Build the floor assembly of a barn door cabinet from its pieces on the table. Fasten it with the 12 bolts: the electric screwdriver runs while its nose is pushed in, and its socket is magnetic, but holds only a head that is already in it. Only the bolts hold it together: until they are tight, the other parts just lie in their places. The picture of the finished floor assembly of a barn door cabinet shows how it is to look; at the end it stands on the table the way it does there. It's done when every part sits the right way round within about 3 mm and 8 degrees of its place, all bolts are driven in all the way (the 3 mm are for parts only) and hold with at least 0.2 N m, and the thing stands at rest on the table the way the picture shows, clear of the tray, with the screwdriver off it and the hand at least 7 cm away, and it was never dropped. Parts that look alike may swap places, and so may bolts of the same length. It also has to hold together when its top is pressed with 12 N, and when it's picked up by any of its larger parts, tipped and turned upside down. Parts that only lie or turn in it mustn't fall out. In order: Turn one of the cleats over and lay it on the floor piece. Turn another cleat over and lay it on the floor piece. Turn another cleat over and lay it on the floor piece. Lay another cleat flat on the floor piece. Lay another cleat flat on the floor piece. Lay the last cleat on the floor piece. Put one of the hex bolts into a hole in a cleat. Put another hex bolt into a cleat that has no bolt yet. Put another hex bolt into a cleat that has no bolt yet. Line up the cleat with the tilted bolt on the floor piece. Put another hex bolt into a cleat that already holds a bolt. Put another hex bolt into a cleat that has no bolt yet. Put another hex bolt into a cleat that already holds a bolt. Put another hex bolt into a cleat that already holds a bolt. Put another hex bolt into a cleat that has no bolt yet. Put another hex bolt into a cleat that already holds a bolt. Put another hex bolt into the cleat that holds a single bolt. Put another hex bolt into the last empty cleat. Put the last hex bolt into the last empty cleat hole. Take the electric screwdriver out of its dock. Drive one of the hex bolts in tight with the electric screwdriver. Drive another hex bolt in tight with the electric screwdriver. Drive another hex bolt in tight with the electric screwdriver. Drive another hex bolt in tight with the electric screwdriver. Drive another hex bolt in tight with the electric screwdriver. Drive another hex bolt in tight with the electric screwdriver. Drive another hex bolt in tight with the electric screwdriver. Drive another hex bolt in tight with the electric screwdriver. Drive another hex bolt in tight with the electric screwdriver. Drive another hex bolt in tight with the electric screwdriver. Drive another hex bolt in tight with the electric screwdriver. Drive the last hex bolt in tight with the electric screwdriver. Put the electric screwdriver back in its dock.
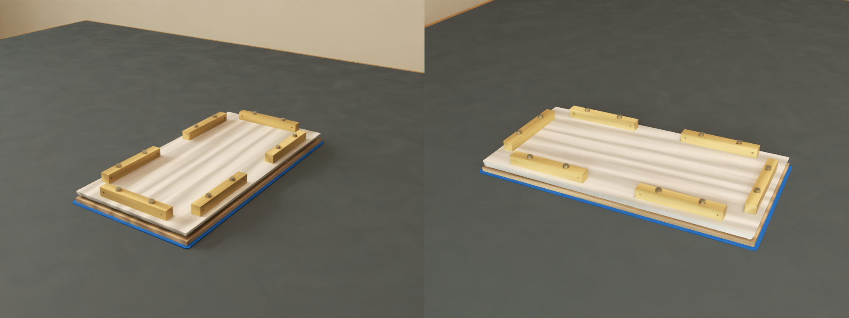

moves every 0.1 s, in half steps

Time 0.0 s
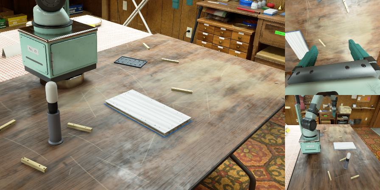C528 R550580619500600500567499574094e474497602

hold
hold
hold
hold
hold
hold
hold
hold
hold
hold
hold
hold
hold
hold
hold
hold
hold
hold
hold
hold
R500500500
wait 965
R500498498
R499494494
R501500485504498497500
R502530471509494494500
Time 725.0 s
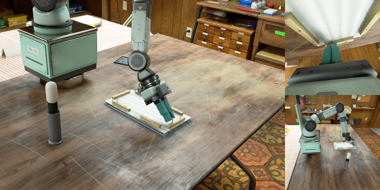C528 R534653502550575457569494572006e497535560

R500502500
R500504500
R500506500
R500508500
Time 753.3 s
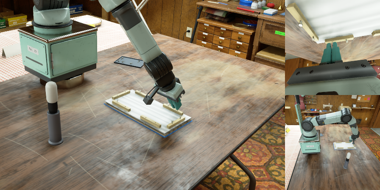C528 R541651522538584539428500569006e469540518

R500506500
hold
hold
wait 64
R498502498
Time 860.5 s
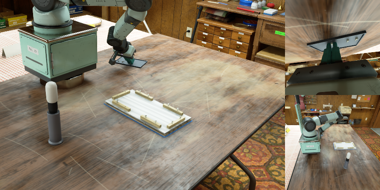C528 R497658650532574559412500547006e503557563

R500468500
R503446495499500504500
R504426487498498513500
R506420468496498519500
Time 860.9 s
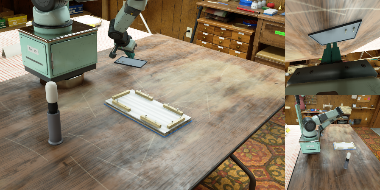C528 R497649648529576559412497547006e501544562

R512418447495498525500
R518436425493498528500
R522460404492498530500
R523482387488498531500
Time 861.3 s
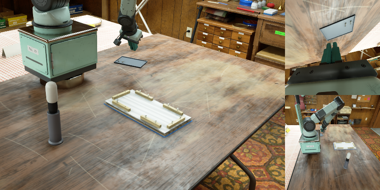C528 R500635634514582555413483547006e487520555

R523498381485498529500
R522508382481498528500
R520514382479498529500
R516514385475500527500
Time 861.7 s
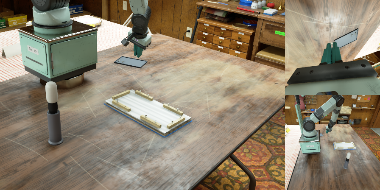C528 R504636610495589545418471549006e481512554

R513516379472500526500e509486543
R507514382471500526500
R500510388468500525500
R494510389464498523500
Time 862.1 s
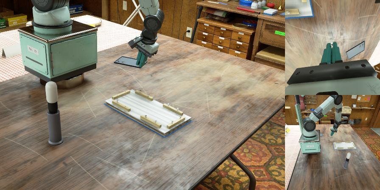C528 R506638587479594527424467555006e483510561

R487510392463498521500
R482512398463498520500
R480514400463498518500
R478514400462498516500
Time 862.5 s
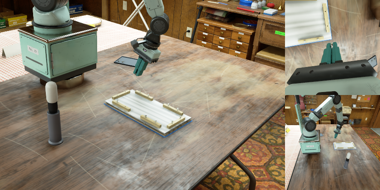C528 R503639568467594507427470562006e486512568

R477510403462498516500
R478510407460496514500
R479514414460496514500
R480518420462496512500
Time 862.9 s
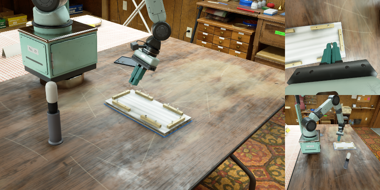C528 R499641549457589482429480568006e492517575

R485520423463496511500
R486524429467496509500
R486532438473496507500
R489536453482496503500
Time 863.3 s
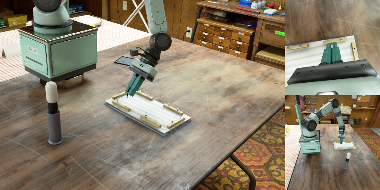C528 R495647532451577459429492570006e498528581

R493534473
R496524493
hold
R500504500
